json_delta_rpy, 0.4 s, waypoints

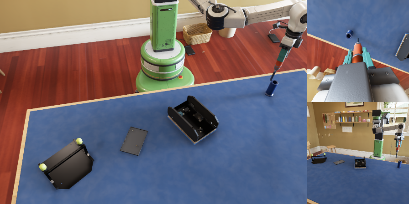R 846 376 1056, 2 2 -100, 59 -81 0, 30. Base. Camera 1664 -425 1819, -65 13 -75, 19 98 0

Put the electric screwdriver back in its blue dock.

{"arm": {"position": {"x": -19.1, "y": 50.8, "z": -26.1}, "rotation": {"roll": 0.5, "pitch": -0.1, "yaw": 4.8}, "grip": 0.00}, "base": {"forward": -0.2, "left": 0.2, "turn_left": 0.0}}
